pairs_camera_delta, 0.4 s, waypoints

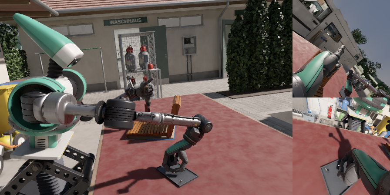R 109 294 776, -1 100 -7, -95 1 32, 0, tips 18 41 105, 19 54 107, 7 45 63, -10 42 56, -22 41 51. L 8 -45 1178, 12 14 -98, -96 27 -8, 0, tips 66 -95 79, 21 -42 76, 5 -42 77, -11 -35 73, -28 -43 75. Base. Camera 481, -9 -97 -22

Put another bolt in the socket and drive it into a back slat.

R: position x=+0 y=-4 z=-1 rotation rx=+0.1 ry=+0.5 rz=+0.2 thumb thumb_x=+1 thumb_y=+5 thumb_z=-2 index index_x=+1 index_y=-5 index_z=-3 middle middle_x=+0 middle_y=+0 middle_z=+0 ring ring_x=-1 ring_y=+1 ring_z=-1 little little_x=+0 little_y=+0 little_z=-1 | L: position x=+0 y=+0 z=+0 rotation rx=+0.5 ry=+0.0 rz=-0.1 grip=+1 thumb thumb_x=-1 thumb_y=+0 thumb_z=+0 index index_x=+0 index_y=+0 index_z=-3 middle middle_x=+0 middle_y=+0 middle_z=-4 ring ring_x=+0 ring_y=-2 ring_z=-3 little little_x=+0 little_y=+0 little_z=-1 | base forward=+0 left=+0 turn_left=+0.0
